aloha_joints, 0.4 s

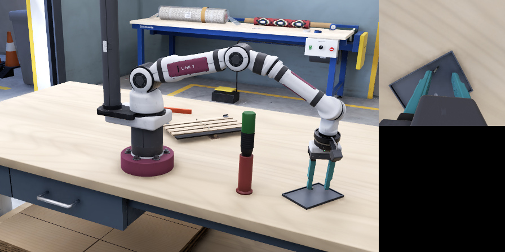R joints 86 68 52 -11 76 -137, 73 -526 23, 16 7 -98, 41 -91 0, 38. Camera -1171 -719 600, 85 42 -32, 44 -90 2
[1.509, 1.180, 0.916, -0.184, 1.318, -2.391, 0.47]

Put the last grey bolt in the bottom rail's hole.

[1.508, 1.189, 0.922, -0.177, 1.300, -2.394, 0.47]
